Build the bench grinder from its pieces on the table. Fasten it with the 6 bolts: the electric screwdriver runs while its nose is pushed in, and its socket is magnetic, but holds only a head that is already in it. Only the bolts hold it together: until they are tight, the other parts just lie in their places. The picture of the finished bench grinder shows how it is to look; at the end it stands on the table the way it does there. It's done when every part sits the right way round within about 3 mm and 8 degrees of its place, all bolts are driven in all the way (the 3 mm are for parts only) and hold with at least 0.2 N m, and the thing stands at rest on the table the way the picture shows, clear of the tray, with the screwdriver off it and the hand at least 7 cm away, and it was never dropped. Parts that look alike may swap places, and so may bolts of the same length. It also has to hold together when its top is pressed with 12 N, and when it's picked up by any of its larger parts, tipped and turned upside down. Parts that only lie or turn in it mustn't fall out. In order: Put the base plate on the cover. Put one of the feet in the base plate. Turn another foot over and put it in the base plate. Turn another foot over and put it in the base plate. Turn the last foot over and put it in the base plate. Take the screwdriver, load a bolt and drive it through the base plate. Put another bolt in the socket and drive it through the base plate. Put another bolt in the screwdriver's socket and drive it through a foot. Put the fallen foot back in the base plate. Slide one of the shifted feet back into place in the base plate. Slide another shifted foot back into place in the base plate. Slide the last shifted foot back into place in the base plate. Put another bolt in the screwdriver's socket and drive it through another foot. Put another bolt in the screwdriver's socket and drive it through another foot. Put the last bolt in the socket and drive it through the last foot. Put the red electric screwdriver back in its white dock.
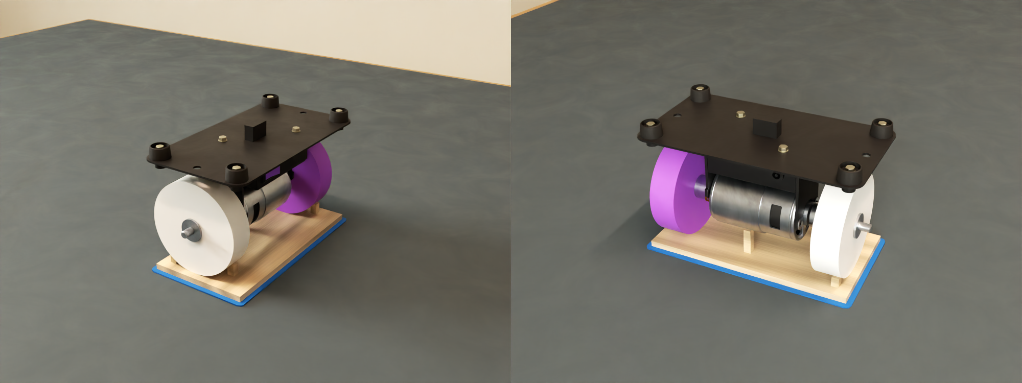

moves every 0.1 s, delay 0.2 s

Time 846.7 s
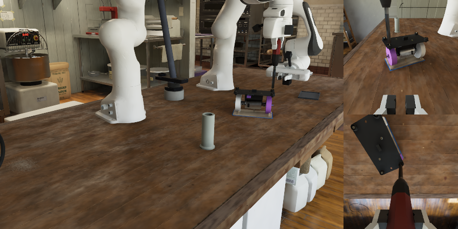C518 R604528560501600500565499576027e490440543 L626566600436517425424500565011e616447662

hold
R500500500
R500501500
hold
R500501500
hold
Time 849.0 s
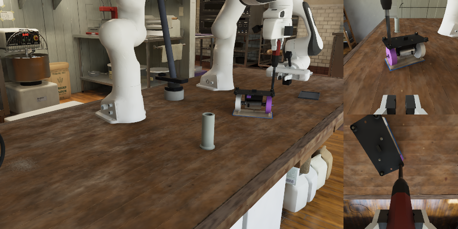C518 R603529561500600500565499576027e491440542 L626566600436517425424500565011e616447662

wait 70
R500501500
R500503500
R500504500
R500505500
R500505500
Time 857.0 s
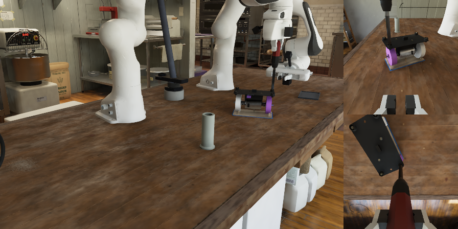C518 R604530561500600500565500576027e491440542 L626566600436517425424500565011e616447662

hold
R500506500
hold
hold
R499506500
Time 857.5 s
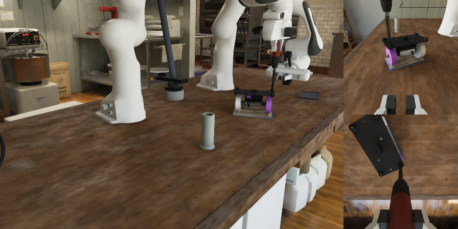C518 R604530561500600500565500576027e491440542 L626566600436517425424500565011e616447662

hold
R499507500
hold
hold
hold
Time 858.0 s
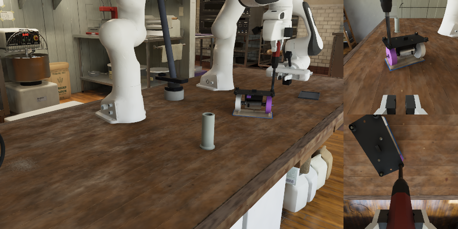C518 R604530561500600500565500576027e491440542 L626566600436517425424500565011e616447662

hold
hold
hold
hold
hold
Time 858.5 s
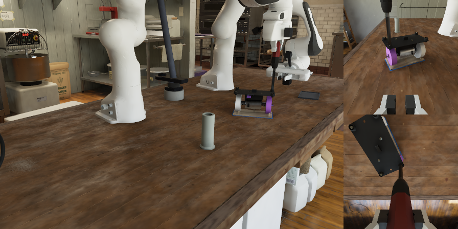C518 R604530561500600500565500576027e491440542 L626566600436517425424500565011e616447662

hold
hold
hold
R500506500
hold
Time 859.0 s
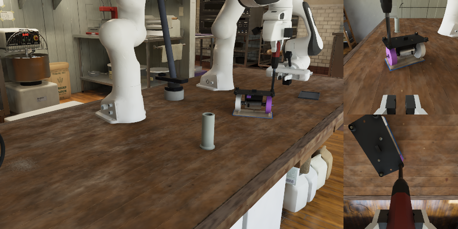C518 R604530561500600500565500576027e491440542 L626566600436517425424500565011e616447662

R500506500
hold
R499507500
hold
hold
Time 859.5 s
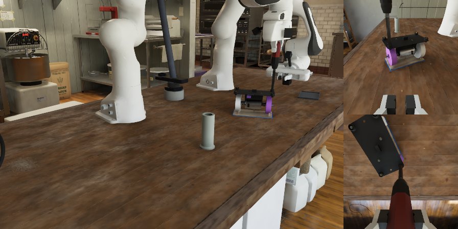C518 R604531561500600500565500576027e492440542 L626566600436517425424500565011e616447662

hold
hold
hold
hold
hold
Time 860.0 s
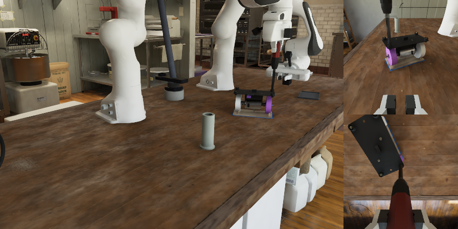C518 R604531561500600500565500576027e492440542 L626566600436517425424500565011e616447662

R500507500
hold
hold
R499506500
hold
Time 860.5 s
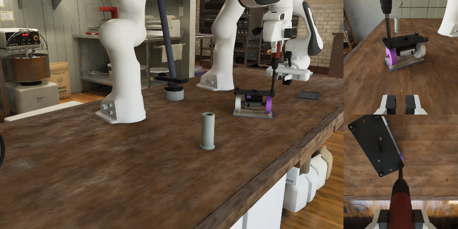C518 R604531561500600500565500576027e492440542 L626566600436517425424500565011e616447662

hold
hold
hold
hold
Re501500504
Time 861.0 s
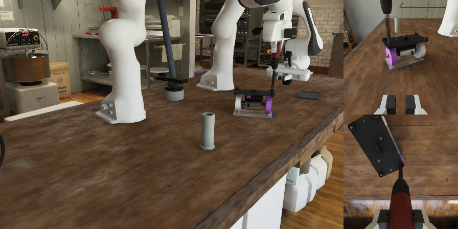C518 R604531561500600500565500576027e492440542 L626566600436517425424500565011e616447662

hold
R500503500
R500499500
R500494500
R500492500
R500488500
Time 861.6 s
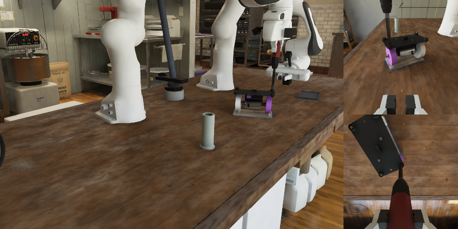C518 R604530561500600500565500576027e491440543 L626566600436517425424500565011e616447662

R501483500
R501484500
R501487500
R500491500
hold
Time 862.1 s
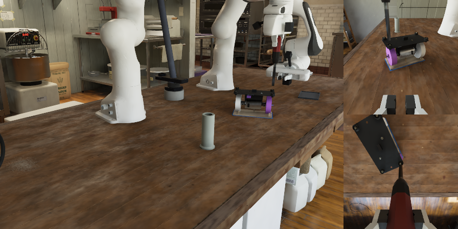C518 R604524561501600500565499576027e489439544 L626566600436517425424500565011e616447662

hold
hold
hold
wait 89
R499499498
R495499494
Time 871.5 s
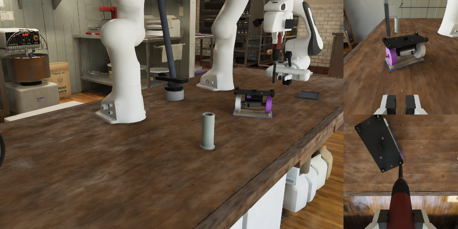C518 R604522561501600500565499576027e489439544 L626566600436517425424500565011e616447662

R489498487
R483496479500501500500
R477492471500502500500
R471488466500502500500
R468484463500502500500
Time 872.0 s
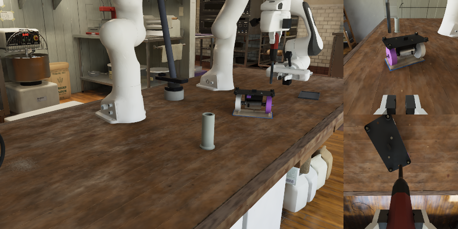C518 R598521554501600500566499575027e484437544 L626566600436517425424500565011e616447662

R467483462500503501500
R467483461500503501500
R466484461500503501500
R465484461499503501500
R467485461499503501500
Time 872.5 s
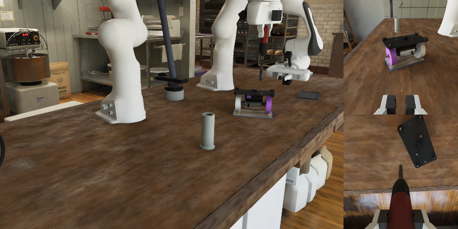C518 R581514534501600501569498572027e467432547 L626566600436517425424500565011e616447662

R468485461500503500500
R467487460500504501500
R466488461500504501500
R466491461500503501500
R466493461499503500500
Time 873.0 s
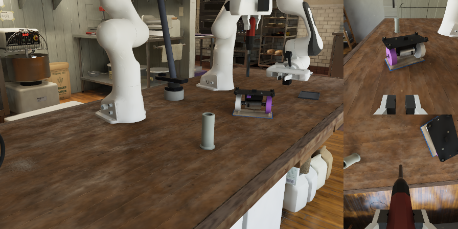C518 R561506511501600501574499567027e450431551 L626566600436517425424500565011e616447662

R466495460499504500500
R466497460500504500500
R465502460500503501500
R465507461500503501500
R466513462
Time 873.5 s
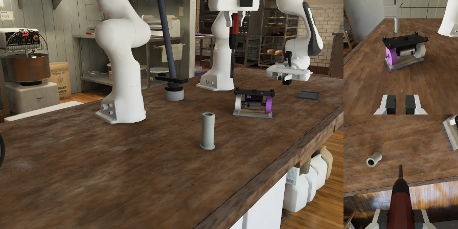C518 R545504492501600501577499563027e443432553 L626566600436517425424500565011e616447662

R469521464499502500500
R472529468499503500500
R479534476
R488535485
R496533494499501500500
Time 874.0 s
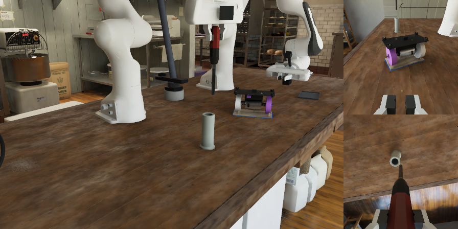C518 R528515474501600501580499560027e442432552 L626566600436517425424500565011e616447662

R499531499
R500530500
R500529501
R500527501
R500524501
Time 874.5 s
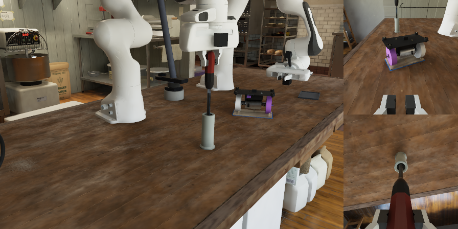C518 R526532471501600500581499559027e447431547 L626566600436517425424500565011e616447662

R500522501
R500519500
R500517500
R500515501
R500512501
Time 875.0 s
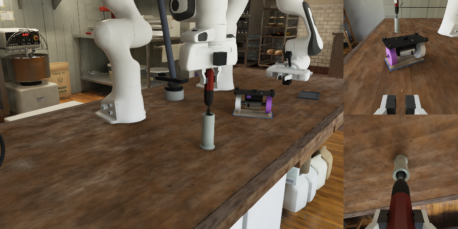C518 R526545471501600500581499559027e454431541 L626566600436517425424500565011e616447662

R500509500
R500508499
R500507500
R500505500
R501503500
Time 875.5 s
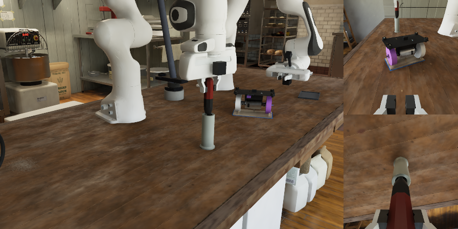C518 R526551471501600500581499559027e457431539 L626566600436517425424500565011e616447662

R500503500
R500503500
R500503499
hold
R500501500500500500521
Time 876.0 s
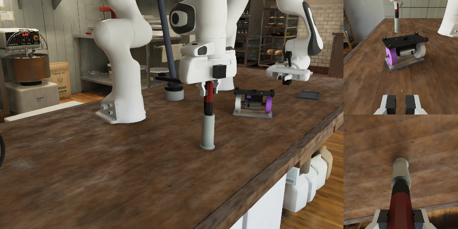C518 R526553471501600500581499559027e459431538 L626566600436517425424500565011e616447662

hold
hold
hold
hold
hold
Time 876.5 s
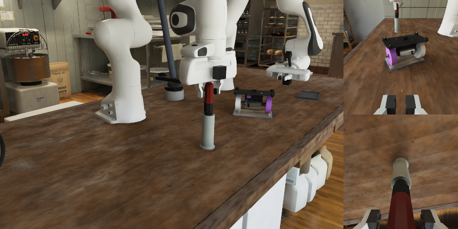C518 R526553471501600500581499559048e460431537 L626566600436517425424500565011e616447662

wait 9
R500496500
R500492500
R500482499
R499473499
R500464499
R500463500
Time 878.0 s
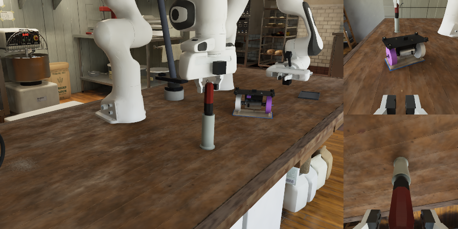C518 R526548471501600500581499559048e457431539 L626566600436517425424500565011e616447662

R500470500
R501480500
R501490500
hold
R500500500
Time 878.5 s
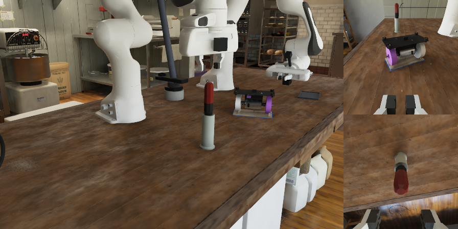C518 R526533471501600500581499559048e448431546 L626566600436517425424500565011e616447662

hold
hold
hold
hold
hold
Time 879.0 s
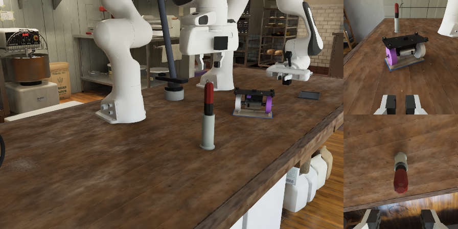C518 R526533471501600500581499559048e448431546 L626566600436517425424500565011e616447662

hold
hold
hold
hold
hold
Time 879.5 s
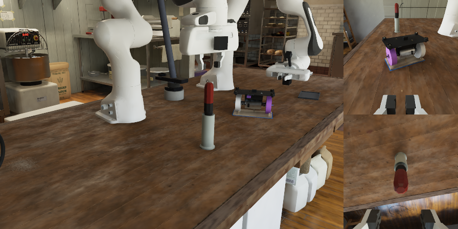C518 R526533471501600500581499559048e448431546 L626566600436517425424500565011e616447662

done
